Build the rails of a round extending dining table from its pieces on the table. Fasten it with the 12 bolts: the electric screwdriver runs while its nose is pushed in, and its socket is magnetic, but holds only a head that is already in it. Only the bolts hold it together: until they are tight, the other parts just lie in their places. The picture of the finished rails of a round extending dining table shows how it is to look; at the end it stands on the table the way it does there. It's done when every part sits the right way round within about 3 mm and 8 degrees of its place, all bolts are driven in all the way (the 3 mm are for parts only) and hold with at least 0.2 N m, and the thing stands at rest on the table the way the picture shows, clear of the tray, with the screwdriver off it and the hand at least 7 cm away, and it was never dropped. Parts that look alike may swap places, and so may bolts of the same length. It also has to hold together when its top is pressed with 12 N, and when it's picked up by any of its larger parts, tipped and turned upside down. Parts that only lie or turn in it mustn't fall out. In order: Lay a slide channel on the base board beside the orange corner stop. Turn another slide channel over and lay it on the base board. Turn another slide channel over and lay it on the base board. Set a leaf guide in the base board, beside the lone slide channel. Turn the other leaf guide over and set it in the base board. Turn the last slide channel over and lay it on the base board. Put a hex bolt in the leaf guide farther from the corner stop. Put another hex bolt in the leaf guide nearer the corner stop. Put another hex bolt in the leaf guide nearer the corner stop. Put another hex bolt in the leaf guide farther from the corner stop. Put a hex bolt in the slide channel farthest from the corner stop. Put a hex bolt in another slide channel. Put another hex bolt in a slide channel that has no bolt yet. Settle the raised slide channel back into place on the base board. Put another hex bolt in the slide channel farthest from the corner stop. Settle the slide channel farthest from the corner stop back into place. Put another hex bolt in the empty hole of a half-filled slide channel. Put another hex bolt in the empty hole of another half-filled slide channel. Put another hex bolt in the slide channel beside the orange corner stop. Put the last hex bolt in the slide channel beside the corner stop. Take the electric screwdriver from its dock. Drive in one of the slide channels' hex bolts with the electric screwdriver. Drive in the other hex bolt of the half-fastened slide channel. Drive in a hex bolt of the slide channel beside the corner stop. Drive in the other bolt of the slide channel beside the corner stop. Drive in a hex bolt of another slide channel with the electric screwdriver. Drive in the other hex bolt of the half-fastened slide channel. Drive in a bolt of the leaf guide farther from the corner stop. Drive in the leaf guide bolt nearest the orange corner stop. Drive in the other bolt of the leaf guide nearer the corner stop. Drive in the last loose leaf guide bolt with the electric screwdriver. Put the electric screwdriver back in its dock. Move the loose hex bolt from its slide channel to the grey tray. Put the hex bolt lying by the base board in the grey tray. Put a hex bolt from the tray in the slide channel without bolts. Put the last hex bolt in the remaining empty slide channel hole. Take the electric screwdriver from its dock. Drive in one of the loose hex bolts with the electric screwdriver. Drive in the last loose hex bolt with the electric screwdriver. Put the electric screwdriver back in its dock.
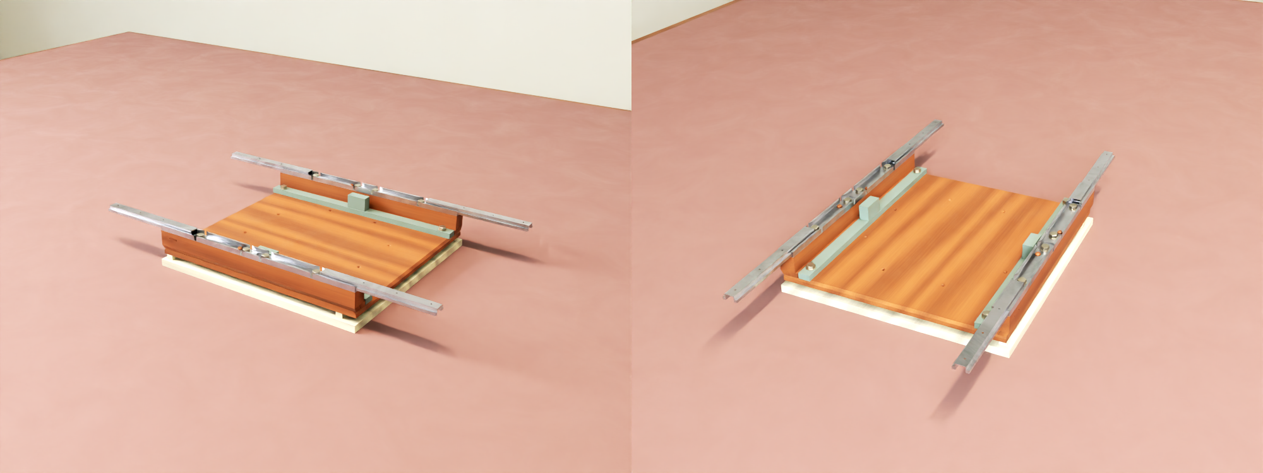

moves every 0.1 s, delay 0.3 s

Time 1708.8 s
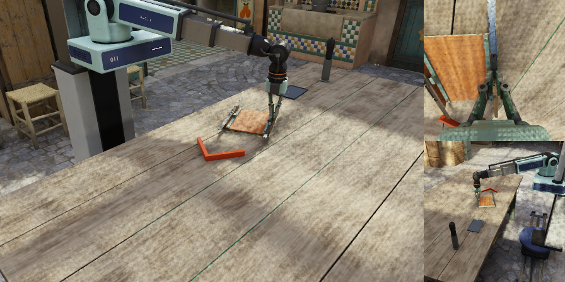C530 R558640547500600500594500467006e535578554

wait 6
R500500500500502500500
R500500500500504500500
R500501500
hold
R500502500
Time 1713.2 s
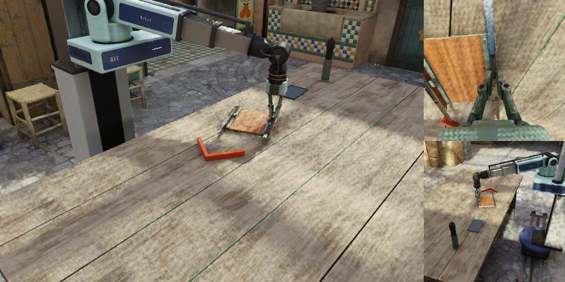C530 R558641546500600500593500464009e535579554

hold
hold
R500500500
hold
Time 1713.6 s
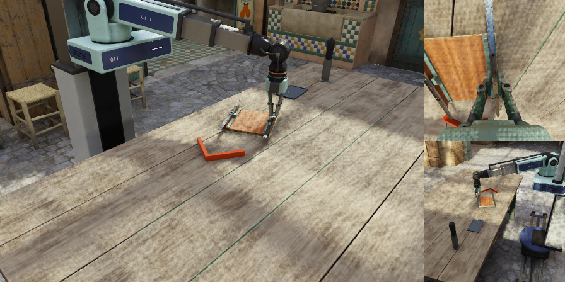C530 R558639546500600500593500464019e535577554

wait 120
R500493501
R501483503501500500494
R505480513506497498500
R511484526512494496500
R515492538517492495500
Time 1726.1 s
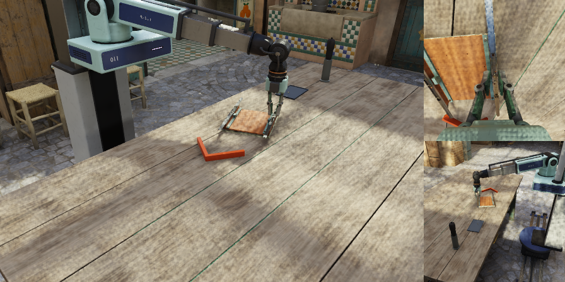C530 R558638546500600500593500464017e535577554

R518497545519491494500
R519498548520490494500
R519499548521490494500
R519499548522490495500
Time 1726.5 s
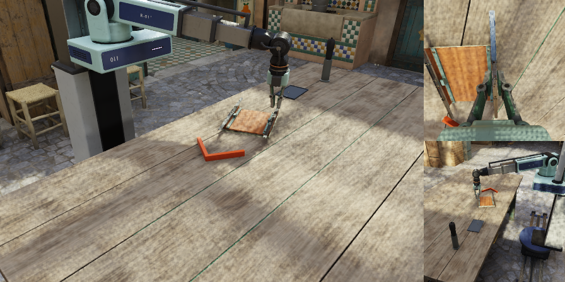C530 R562633555504599513595500470011e537573555

R518500547522490496500
R519500548522489497500
R519500547522489497500
R519499547522490498500
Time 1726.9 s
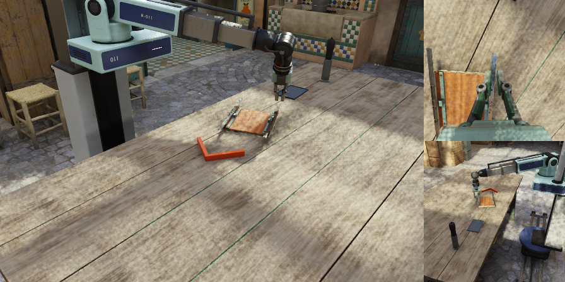C530 R567632569507594533598500479011e540575557

R519499547522490498500
R519499548523490499500
R519498548523490500500
R518498547522490501500
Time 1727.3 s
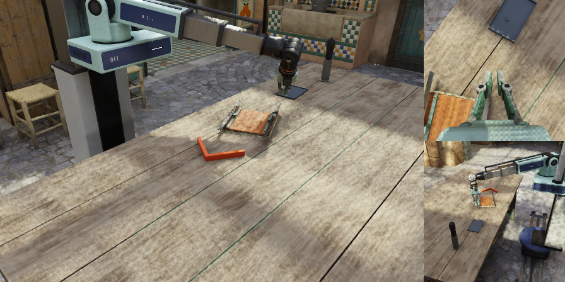C530 R573632584505583556600500491011e547580559

R518498546522490501500
R517499547522490501500
R518500547522490502500
R516508544520490503500
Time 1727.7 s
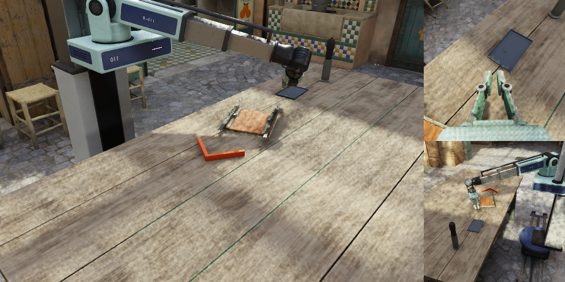C530 R580631602496564577600501504011e560590565

R515518539518491503500
R511528529514494502500
R507533518509496501500
R503530509
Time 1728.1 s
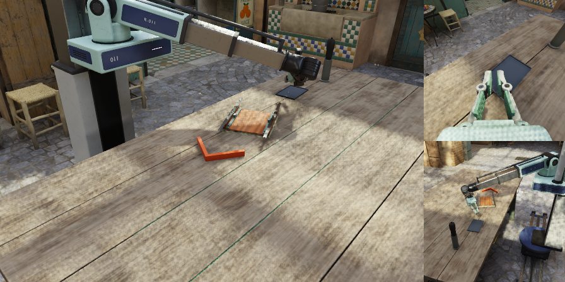C530 R586632617486544589599500516011e572602572

R501525503
R500517501
R500509500500500501500
hold
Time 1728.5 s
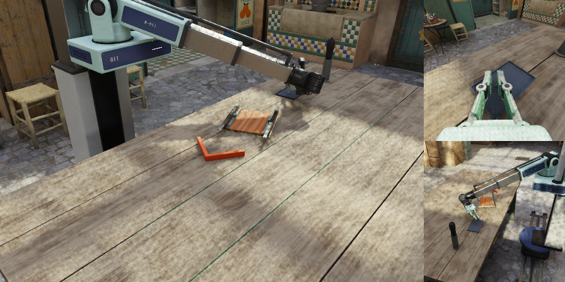C530 R588641623481535592598500520011e576613574

hold
R500500500
hold
hold
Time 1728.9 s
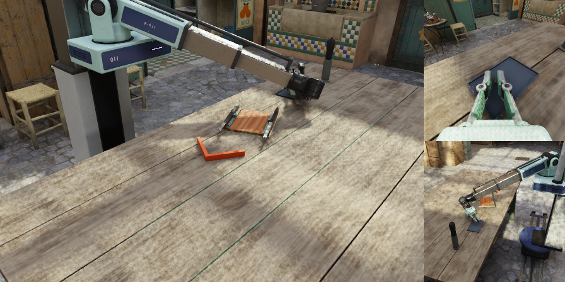C530 R588645623481534592598500520011e577617574

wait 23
R500502500
R501504501
R501506501500500499500
R501507501
R501507500
R500506500
R500505500
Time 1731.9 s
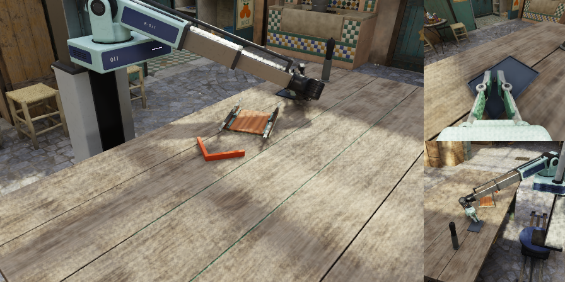C530 R588646624481534592598500520011e577618575

hold
hold
hold
hold
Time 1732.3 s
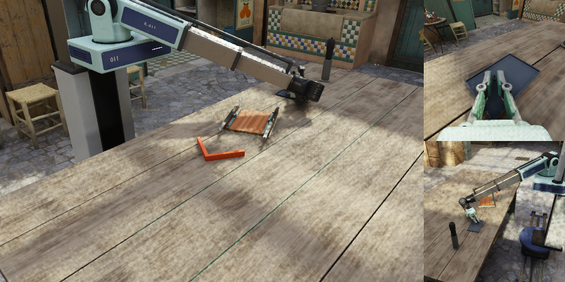C530 R589648624481534592598500520011e577620575

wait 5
R500500500500500500497
hold
hold
R500500500500500500497
hold
hold
